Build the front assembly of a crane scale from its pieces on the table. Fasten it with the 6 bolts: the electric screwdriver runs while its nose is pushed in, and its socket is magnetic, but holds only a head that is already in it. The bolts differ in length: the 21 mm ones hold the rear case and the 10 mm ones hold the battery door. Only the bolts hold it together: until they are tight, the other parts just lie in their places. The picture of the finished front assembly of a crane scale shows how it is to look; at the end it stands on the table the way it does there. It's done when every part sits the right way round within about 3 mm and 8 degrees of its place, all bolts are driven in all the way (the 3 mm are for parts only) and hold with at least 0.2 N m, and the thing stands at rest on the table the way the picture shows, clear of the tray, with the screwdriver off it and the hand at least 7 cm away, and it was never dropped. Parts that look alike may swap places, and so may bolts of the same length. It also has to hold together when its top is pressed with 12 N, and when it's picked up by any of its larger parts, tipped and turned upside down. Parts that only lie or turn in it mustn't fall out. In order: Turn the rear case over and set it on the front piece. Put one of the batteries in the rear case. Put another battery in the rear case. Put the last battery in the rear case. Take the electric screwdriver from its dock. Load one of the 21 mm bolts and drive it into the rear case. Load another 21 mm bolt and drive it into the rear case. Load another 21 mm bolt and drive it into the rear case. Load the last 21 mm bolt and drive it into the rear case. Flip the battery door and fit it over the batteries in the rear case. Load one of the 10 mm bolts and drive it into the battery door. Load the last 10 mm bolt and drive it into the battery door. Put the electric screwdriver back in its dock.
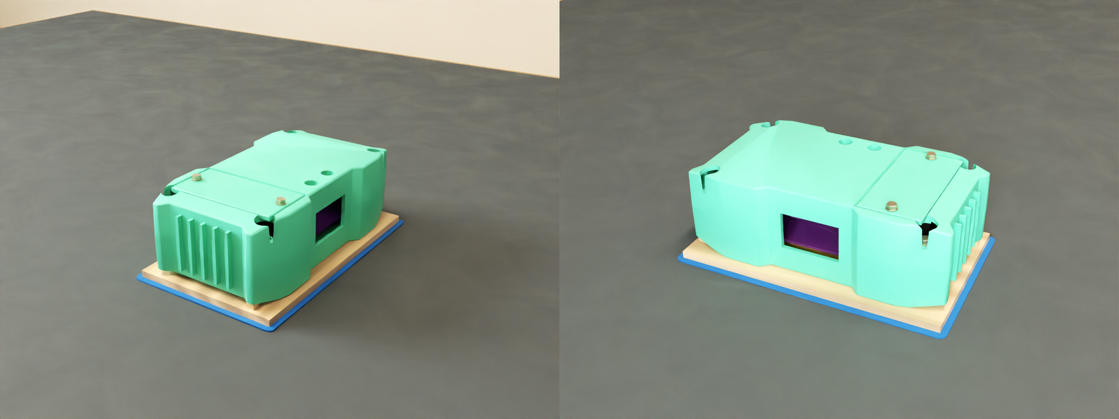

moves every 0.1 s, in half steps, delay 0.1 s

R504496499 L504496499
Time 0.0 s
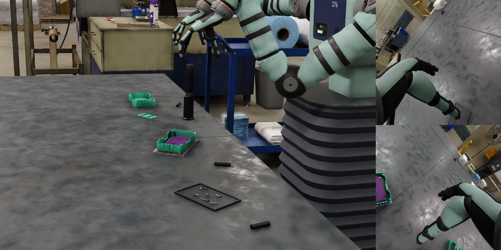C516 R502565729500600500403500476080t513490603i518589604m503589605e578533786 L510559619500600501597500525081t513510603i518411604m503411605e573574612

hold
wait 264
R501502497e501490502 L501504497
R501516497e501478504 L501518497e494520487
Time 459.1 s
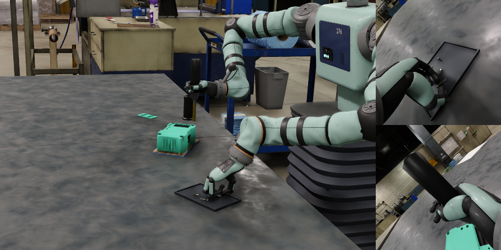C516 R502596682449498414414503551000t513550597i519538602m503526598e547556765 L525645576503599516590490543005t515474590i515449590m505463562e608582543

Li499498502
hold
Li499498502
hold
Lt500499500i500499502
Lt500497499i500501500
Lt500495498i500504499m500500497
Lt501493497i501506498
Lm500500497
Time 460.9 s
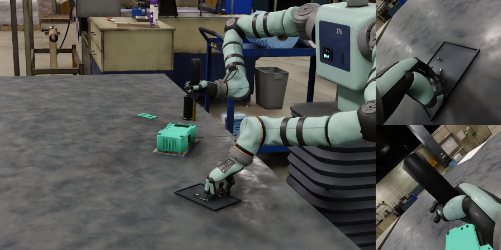C516 R502596682449498414414503551000t512550597i519538602m503526598e547556765 L524645576503599516590490543000t515466589i516455590m506462554e608582543

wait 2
Rm500498498 L504498501
L504490501
Rm500499499 L503482501t500496499
L503478501i501504498
L504480499t501495498i501505498m500500499e496486493
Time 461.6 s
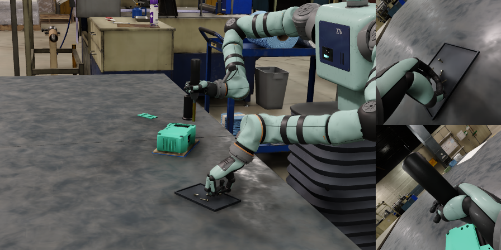C516 R502596682449498414414503551000t512550596i519538602m503526598e547556765 L525643576503599516590490543000t515466589i516454590m506462554e608582543

L502486499
hold
Lt501494497i501506497
hold
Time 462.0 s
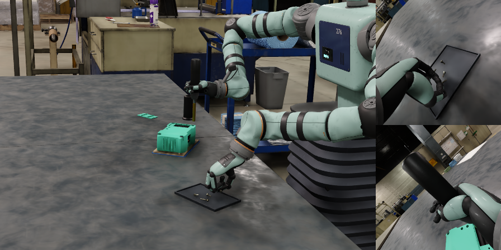C516 R502596682449498414414503551000t512550596i519538602m503526598e547556765 L525641576503599516590490543000t515466589i516455591m506462553e607580542

hold
hold
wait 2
Rt499509496i496487493m500501501 L503496501500504500500
Rt497503499i497491495m501504503 L506492504501514502500
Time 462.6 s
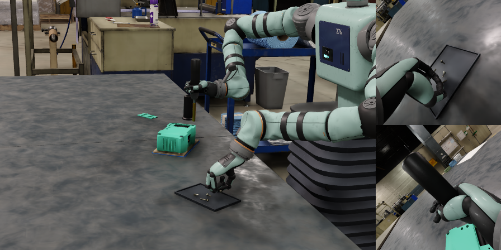C516 R502596682449498414414503551000t512550596i519538602m503526598e547556765 L525642576503599516590490543000t515466590i516455591m506462553e607580542

R502494499499500498500t496498501i498493497m501506504 L507484508501526502500
R498488494496502495500t496496503i498495498m501507505 L511478513501540502500
R496484487495502491500t496494504i498497500m501507505 L513474519499550503500
R491478478492502488500t496494504i498497499m501508505 L513476519499556504500
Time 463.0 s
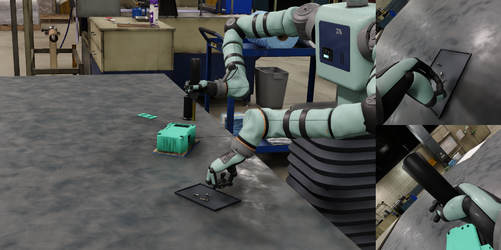C516 R501595682449498414414505551000t513549597i520539603m504527599e547555764 L526639578505599516596491525000t515466590i516455591m506462553e609576539

R486474471486502483500t496493504i498494498 L514482518501558504500
R485480467483504480500t496492504i498494497 L514486518501556504500i501505497
R484486463482504478500 L513490519503556503500
R483496461482504477500m501508505e479502467 L513494519503558501500
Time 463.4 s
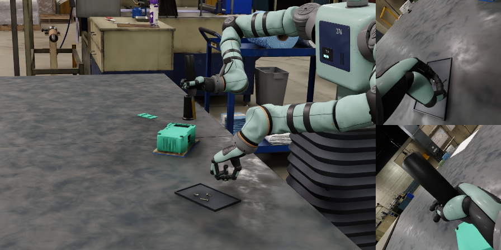C516 R498592676447495416417520551000t513548598i519542604m504528600e544555761 L529636582508599512598494483000t515466590i516455591m506462553e609570536

R483506461481504475500t497492504i499495498 L513496519501558502500
R485512461482504477500 L513496519503556503500
R487514460482504477500m501508505 L513496521503556503500
R487514460482504477500i499496499 L513496521503558501500
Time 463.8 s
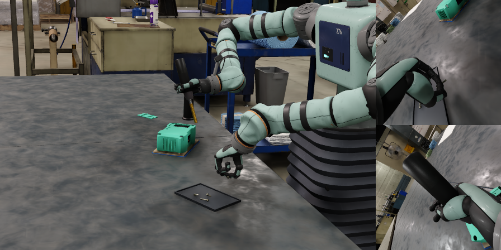C516 R494593667443492418424542549000t513548598i520541604m504528600e540557754 L531635586511599509582496443000t515466590i516455591m506462553e607567536

R485514461482504477500t497491504 L513496519503558501500
R486518463482504477500 L513496519503558503500
R489520461484504476500 L513498519503556501500
R489520459482504477500 L511500522503556501500
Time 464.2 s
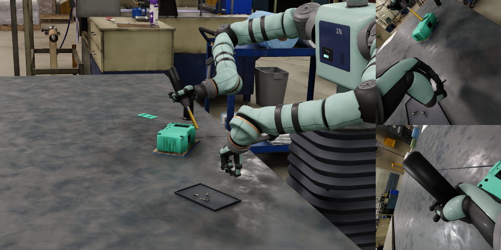C516 R490598658439491421434562543000t513548598i520542604m504528600e537561747 L534635590512599505550499414000t515465590i516455591m506462553e603570539

R488522458482504477500 L513504519503556501500
R491526459482504477500 L514510518504556499500
R493526458482504477500 L515516520504556499500
R495528458484504476500 L513522521502554499500
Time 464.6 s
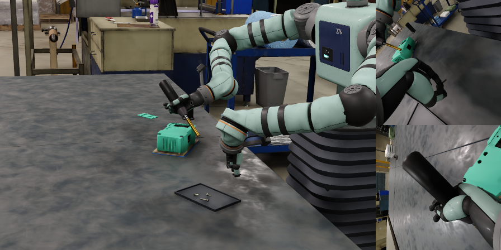C516 R487604648435490425448579534000t513548598i520542604m504528600e536566739 L536637594513599503509502400000t515465590i516455591m506462553e596574545

R495528459484504478500 L511524520502548499500
R497524465486502482500 L509524514500536500500
R501518470488502483500i498495498 L505522509500522500500
R501512479492502488500t497491505 L504516505500510500500
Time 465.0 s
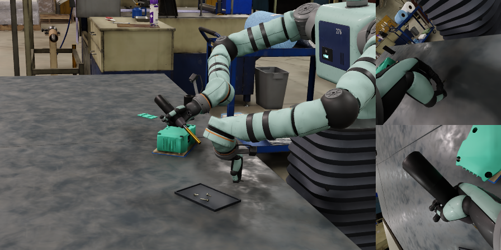C516 R485610640432491427461589525000t513548598i520542604m504528600e535570730 L538642597514599500476504403000t515465590i516455591m506462553e589578553

R500506487496502493500m501507504 L503510501
R503502495499500496500 L503504501
Li501505498
hold
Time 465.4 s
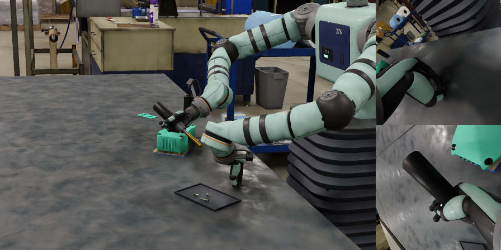C516 R485613635430492429469593520000t513548598i520542604m504528600e535572727 L538646598514599500469504405000t516465590i516455590m506462553e587579555

Rt498492504
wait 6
Lt500497498i500503499
Lt500499500i500501500
Lt500501500i500499500
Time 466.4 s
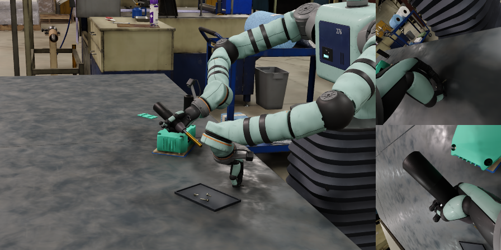C516 R485613636430492429469593520000t513548598i520542604m504528600e535572727 L538646598514599499469504405000t516466590i516455591m506462553e587579555

Lt500502500i500498500
Lt500503500i500497500
Lt500503500i500497500
Lt500505500i500496500
Lt500505501
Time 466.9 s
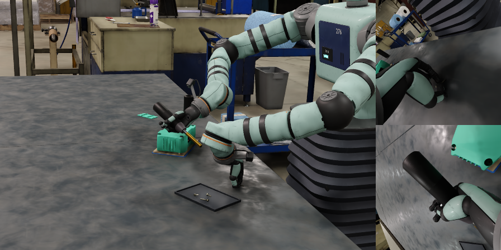C516 R485613636430492429469593520000t513548598i520542604m504528600e535572727 L538646598514599499470504405000t516468589i516453590m506462553e587579555

Lt500505501
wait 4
Lt500501501
hold
hold
hold
Lt500500501
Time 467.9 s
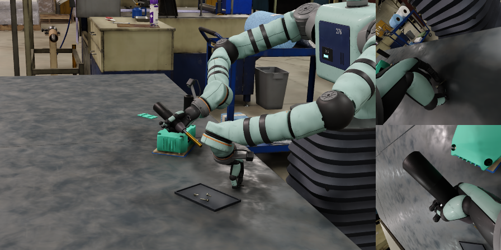C516 R485613636430492429469593520000t513548598i520542604m504528600e535572727 L538646598514599499470504405003t516472590i516450591m506462553e587579555

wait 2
L503496501
L503494501
L503488501500496500500t499501501i499499501m500501504
L504478501500490500500t499501500m500500505
L504474499500478500500i499499501m500500505
L504480499500458500500i499499500m500500505
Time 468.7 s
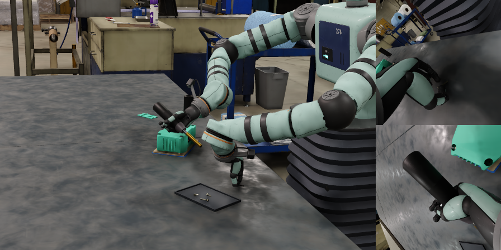C516 R485613636430492429469593520000t513548598i520542604m504528600e535572727 L538644598514599500473503404004t515473591i515449591m506463556e588578553

L506486498500442500500m500501504
L508488498501432502500
L508490498501428502500e556490459
L506494498500426500500m500500501
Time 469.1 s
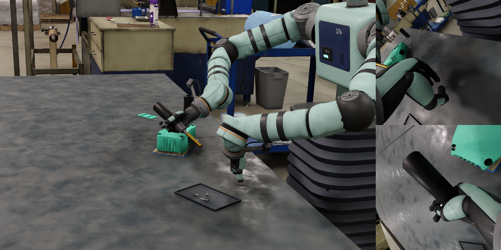C516 R485613636430492429469593520000t513548598i520542604m504528600e535572727 L539641597513599505514503401005t515473590i515448591m506464561e598577545

L506496498502426499500
L508498498502428499500
L508498499502428499500
L509498501502428499500e539512491
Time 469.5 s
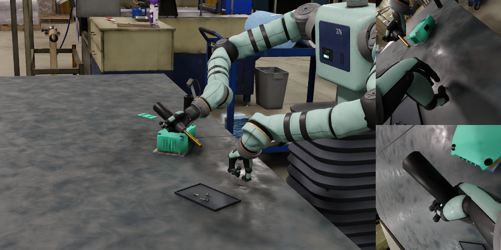C516 R485613636430492429469593520000t513548598i520542604m504528600e535572727 L540640597509599511564503423005t515473590i515448591m506464562e609573538

L509496501503428501500
L508496499503426501500
L506498500502426499500
L506498498503426501500
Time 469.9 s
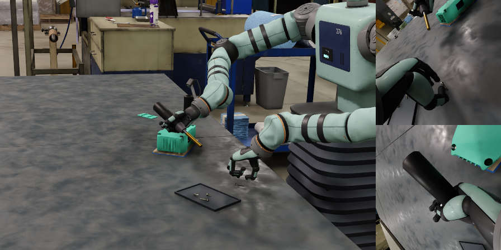C516 R485613636430492429469593520000t513548598i520542604m504528600e535572727 L541640597502599516595503468005t515473590i515448591m506464562e619580538

L506498498501424502500
L508498499500424500500
R504498499499500498500 L508498499500426500500
R510506492i498494498 L507500502501426502500
